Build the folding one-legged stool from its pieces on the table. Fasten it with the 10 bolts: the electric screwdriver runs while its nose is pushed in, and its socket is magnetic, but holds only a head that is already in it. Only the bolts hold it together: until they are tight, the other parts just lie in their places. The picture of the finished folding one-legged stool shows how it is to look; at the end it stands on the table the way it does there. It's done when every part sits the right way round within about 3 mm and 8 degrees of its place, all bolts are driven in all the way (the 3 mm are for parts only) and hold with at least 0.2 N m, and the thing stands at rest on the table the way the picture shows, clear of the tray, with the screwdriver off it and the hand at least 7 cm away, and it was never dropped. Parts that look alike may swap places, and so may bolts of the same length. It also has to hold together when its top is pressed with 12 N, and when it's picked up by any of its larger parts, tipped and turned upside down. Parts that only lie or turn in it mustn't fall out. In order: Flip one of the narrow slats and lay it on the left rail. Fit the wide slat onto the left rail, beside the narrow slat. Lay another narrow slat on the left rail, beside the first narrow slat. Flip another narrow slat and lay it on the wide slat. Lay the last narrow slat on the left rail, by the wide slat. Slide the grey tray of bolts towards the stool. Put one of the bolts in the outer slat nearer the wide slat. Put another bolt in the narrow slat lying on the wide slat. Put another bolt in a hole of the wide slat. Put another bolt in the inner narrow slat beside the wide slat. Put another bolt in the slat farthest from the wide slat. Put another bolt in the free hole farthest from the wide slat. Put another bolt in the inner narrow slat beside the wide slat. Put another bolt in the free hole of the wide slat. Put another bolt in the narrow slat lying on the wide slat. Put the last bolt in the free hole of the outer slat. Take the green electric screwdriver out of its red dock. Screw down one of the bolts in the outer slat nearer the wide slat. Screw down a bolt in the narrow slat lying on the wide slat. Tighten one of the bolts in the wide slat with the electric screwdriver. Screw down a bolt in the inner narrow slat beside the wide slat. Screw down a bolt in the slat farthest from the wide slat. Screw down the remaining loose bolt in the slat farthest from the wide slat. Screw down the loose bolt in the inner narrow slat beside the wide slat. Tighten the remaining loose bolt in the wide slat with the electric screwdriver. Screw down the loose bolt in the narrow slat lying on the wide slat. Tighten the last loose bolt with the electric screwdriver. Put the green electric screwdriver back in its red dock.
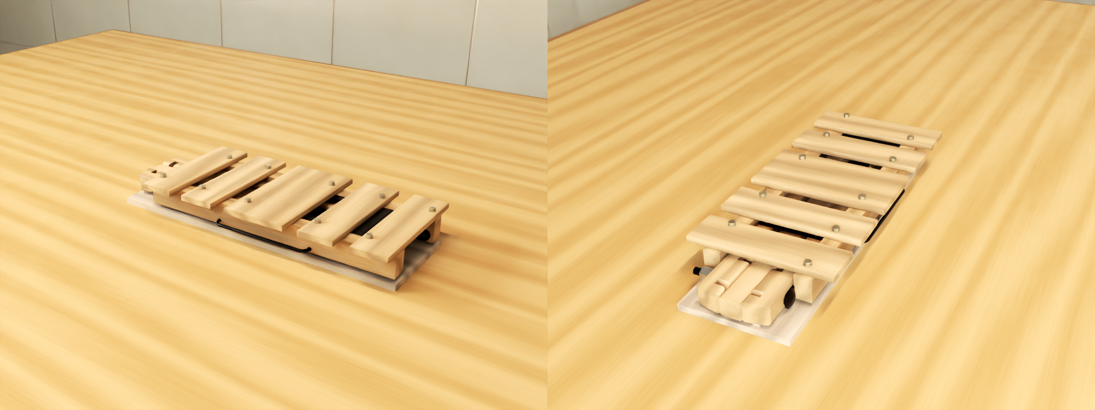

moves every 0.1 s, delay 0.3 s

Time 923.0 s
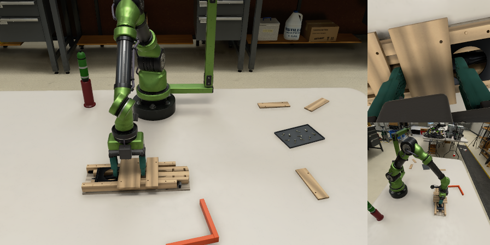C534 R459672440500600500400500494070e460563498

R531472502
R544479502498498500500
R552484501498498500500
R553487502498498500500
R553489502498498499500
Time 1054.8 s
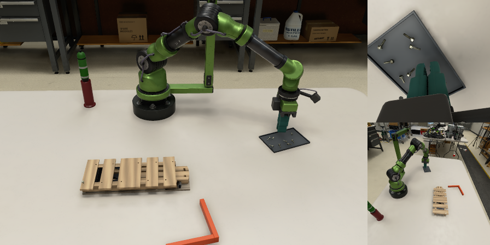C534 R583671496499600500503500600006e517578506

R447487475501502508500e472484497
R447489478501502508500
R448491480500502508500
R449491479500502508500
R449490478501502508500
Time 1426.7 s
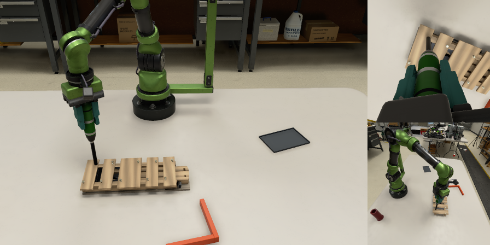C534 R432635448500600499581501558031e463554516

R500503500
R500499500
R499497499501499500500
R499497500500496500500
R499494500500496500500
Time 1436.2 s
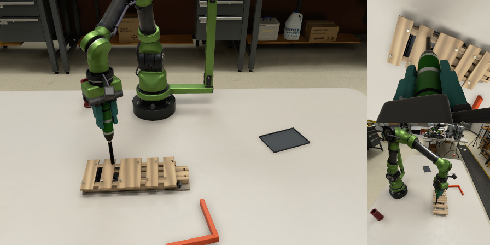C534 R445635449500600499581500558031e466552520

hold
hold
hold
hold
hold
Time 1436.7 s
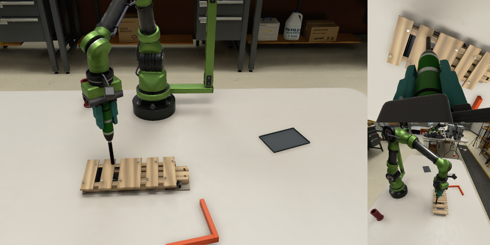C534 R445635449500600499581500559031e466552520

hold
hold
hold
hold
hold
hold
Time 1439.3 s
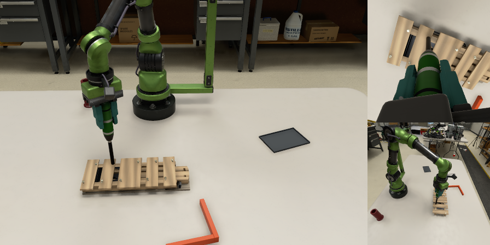C534 R445635449500600499581501558031e466552520

hold
hold
R500503501
R500499500
R499496500501499500500
R499496500501496500500
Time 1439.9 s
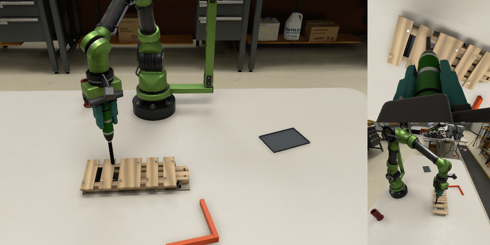C534 R445635449500600499581501558031e466552520

R498493500500496500500
R499488500
R506488499
R517493497500501500500
R526498495500502500500
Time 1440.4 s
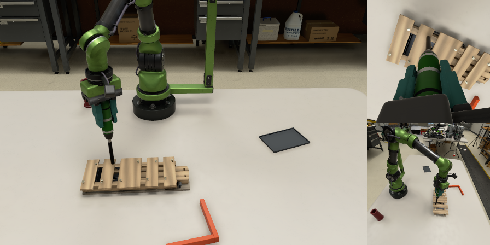C534 R445633449500600500579500561031e466552520

R532500494500502500500
R530500495500502500500
R523500497500502500500
R514500498
R507500499
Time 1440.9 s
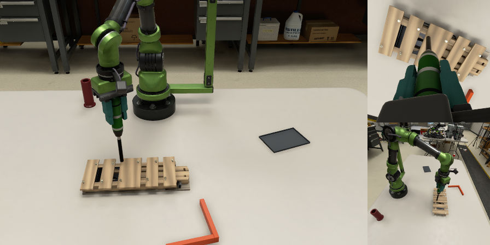C534 R454630447500600500580500560031e468552521

hold
R501499500
hold
hold
hold
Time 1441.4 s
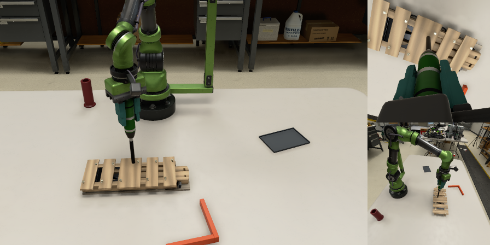C534 R461630446500600500581500558031e469552521

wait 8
R504499505
R507500510
R507501509
R504502506
R503502503
R501502500
R500502500
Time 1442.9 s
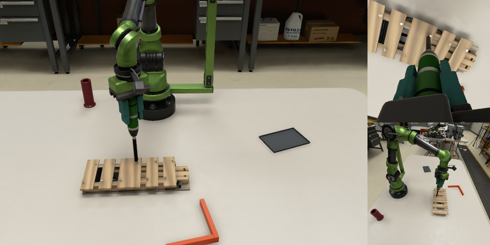C534 R463631449500600499581500558031e470551524

R500502501
R500502501
R500503501
R500505501
R500505502
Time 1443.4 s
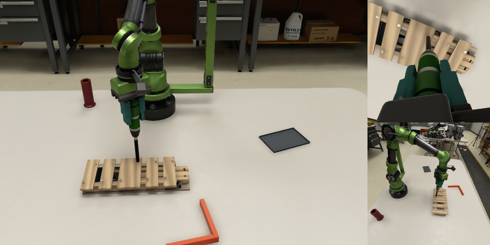C534 R464632450500600499581500558031e470551524

R500505502
R501506501
hold
hold
R500504501
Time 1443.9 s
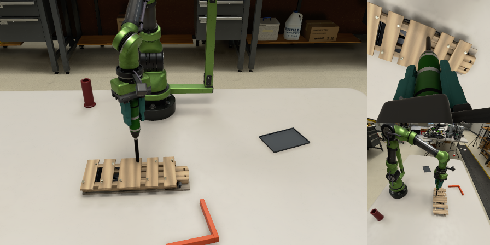C534 R464633450500600499581501558031e470551524

hold
hold
hold
hold
hold
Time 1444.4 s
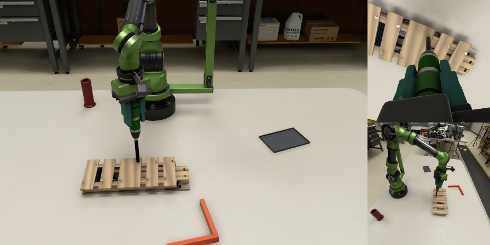C534 R464633450500600499581501558031e470551524

hold
hold
hold
hold
hold
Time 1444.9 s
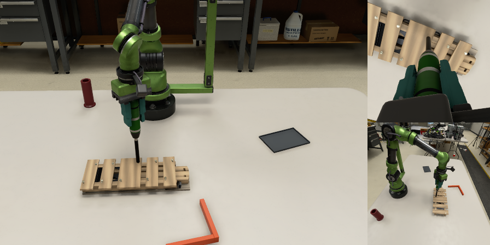C534 R464633450500600499581501558031e470551524

R500506500
R500508500
hold
hold
R500506501
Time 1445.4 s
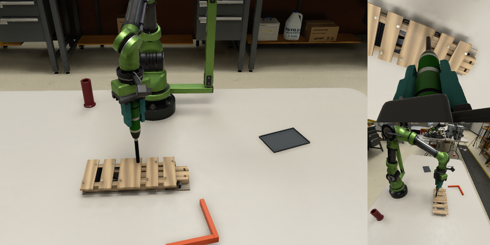C534 R464634450500600499581501558031e470551524

hold
R500506501
hold
R501507500
hold
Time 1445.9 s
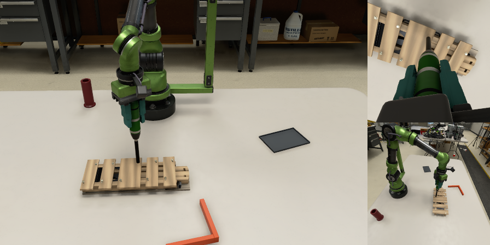C534 R464634450500600500581500558031e470551523

R500507501
hold
hold
R500506501
hold
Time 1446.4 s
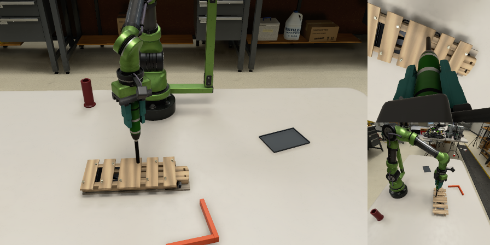C534 R464634450500600500581501558031e470551523

hold
hold
hold
hold
hold
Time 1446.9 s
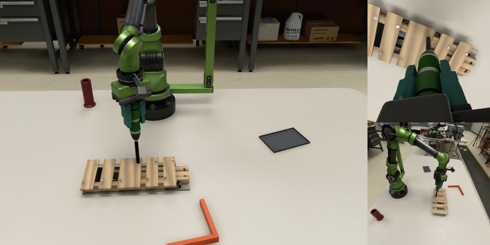C534 R464635450500600499581500558031e470551523

hold
hold
hold
hold
R500504501
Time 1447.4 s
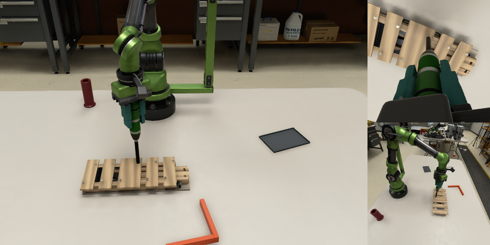C534 R464635450500600499581500559031e470551523

R500500500
R500496499
R500496499501498500500
R500495500500496500500
R500490500
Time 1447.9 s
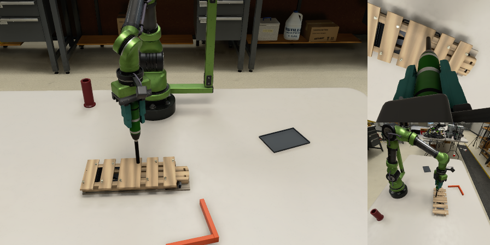C534 R464634450500600500581500559031e470551524

R501488499
R507492497
R514496496500501500500
R520498495500502500500
R522499494500503500500
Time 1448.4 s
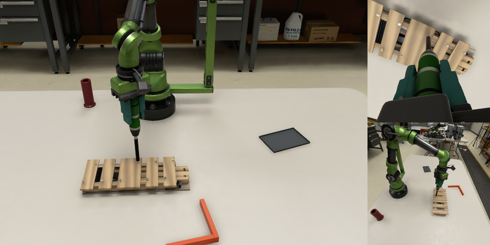C534 R464631450500600500579500561031e470551524

R519500495
R512500497
R506499498
R503499499
R501500500500501500500
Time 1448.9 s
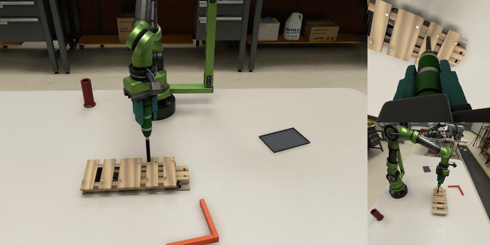C534 R473630447500600500581500559031e471552522

hold
hold
hold
hold
hold
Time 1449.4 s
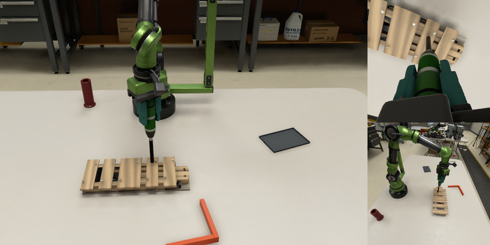C534 R475630447500600500581500558031e472552522

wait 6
R500499501
R503499504
R506499509
R506500509
R503502506
R501502503
R501502502
R501502501
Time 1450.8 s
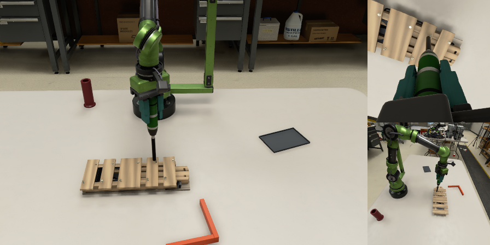C534 R477630449500600500581500558031e472551524

R500502500
R500502500
R500503500
R500504500
R499505500
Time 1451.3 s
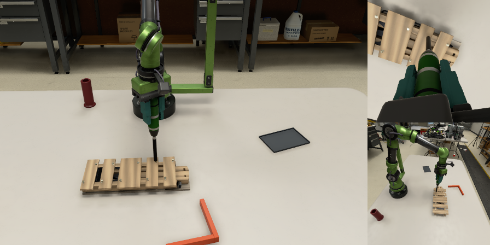C534 R477632450500600500581500558031e472551524

hold
hold
R500502500
R500500500
R501499500
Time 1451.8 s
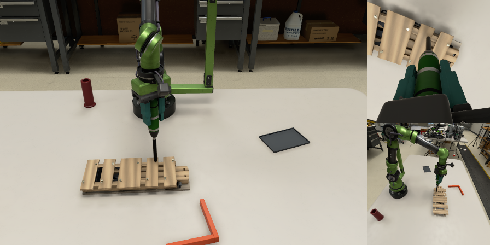C534 R477633450500600500581500558031e472551524

R501499500
R501499500
hold
R500500500
R500501500
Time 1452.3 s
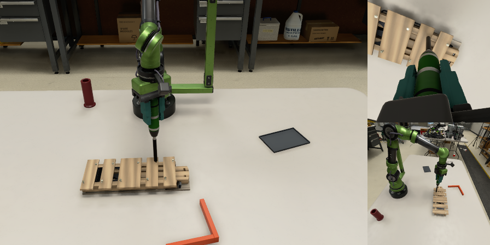C534 R477632450500600500581500558031e472551524

hold
hold
hold
hold
hold
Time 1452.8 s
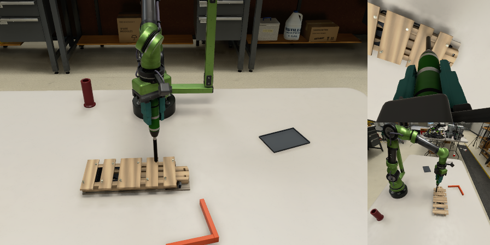C534 R478632451500600500581500558031e472551524

R500500500
R500501501
R500502501
R500503501
R500504501
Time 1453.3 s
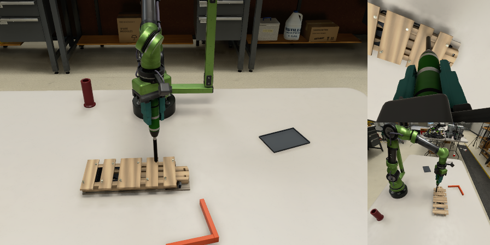C534 R478632451500600500581500558031e472551524

R500505502
R500505502
hold
R500504501
hold
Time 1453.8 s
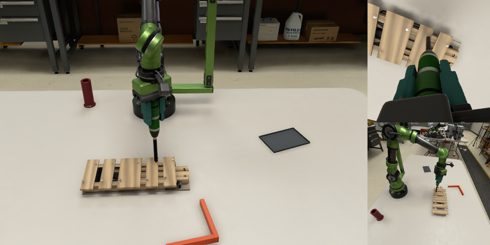C534 R478633451500600499581500558031e472551525

hold
hold
R500504501
hold
hold
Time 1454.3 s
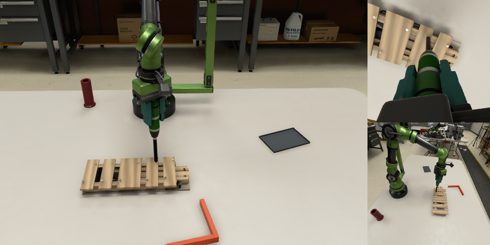C534 R478633451500600499581501558031e472551525

R500504501
hold
hold
hold
R500504501
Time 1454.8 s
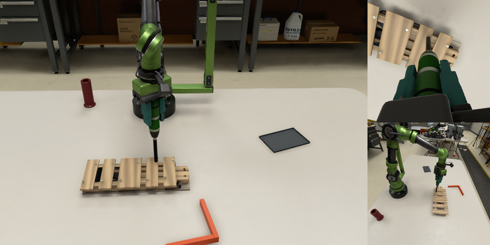C534 R478633451500600499581501558031e472551525

R500506501
R500507501
hold
R500506502
hold
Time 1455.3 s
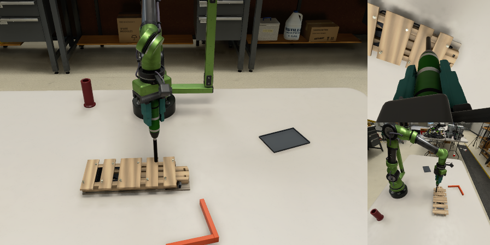C534 R478634451500600499581501558031e472551525

hold
hold
hold
hold
R500506502
